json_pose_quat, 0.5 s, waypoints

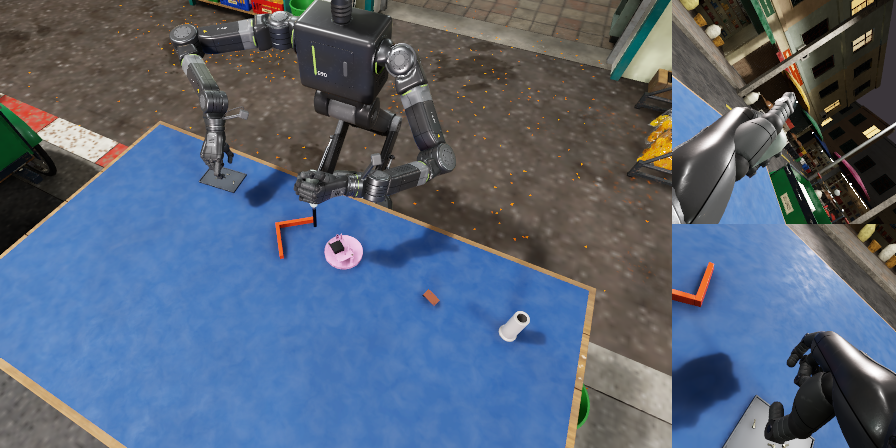R 489 -199 115, -6 9 -99, 97 24 -3, 31, tips 16 15 109, 16 79 111, 6 43 74, -10 40 66, -21 39 59. L 564 135 337, -1 -98 22, -99 -1 -12, 0, tips 66 -95 79, 22 -50 89, 5 -46 85, -11 -41 79, -29 -47 75. Base. Camera 1140 546 1065, -52 -27 -81, -45 89 -1
{"right": {"position": [0.489, -0.199, 0.115], "rotation": [0.049, -0.616, -0.786, -0.017], "gripper": 0.031, "thumb": [0.016, 0.015, 0.109], "index": [0.016, 0.079, 0.111], "middle": [0.006, 0.043, 0.074], "ring": [-0.010, 0.040, 0.066], "little": [-0.021, 0.039, 0.059]}, "left": {"position": [0.564, 0.135, 0.337], "rotation": [0.522, 0.413, -0.471, 0.580], "gripper": 0.000, "thumb": [0.066, -0.095, 0.079], "index": [0.022, -0.050, 0.089], "middle": [0.005, -0.046, 0.085], "ring": [-0.011, -0.041, 0.079], "little": [-0.029, -0.047, 0.075]}, "base": [0.000, 0.000, 0.000]}

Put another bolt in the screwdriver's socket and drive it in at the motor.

{"right": {"position": [0.484, -0.267, 0.077], "rotation": [0.124, -0.449, -0.884, -0.044], "gripper": 0.008, "thumb": [0.017, 0.031, 0.107], "index": [0.017, 0.063, 0.108], "middle": [0.007, 0.043, 0.074], "ring": [-0.010, 0.040, 0.065], "little": [-0.021, 0.039, 0.060]}, "left": {"position": [0.564, 0.134, 0.338], "rotation": [0.521, 0.413, -0.472, 0.579], "thumb": [0.065, -0.095, 0.081], "index": [0.022, -0.049, 0.084], "middle": [0.005, -0.046, 0.079], "ring": [-0.011, -0.042, 0.075], "little": [-0.029, -0.047, 0.073]}}
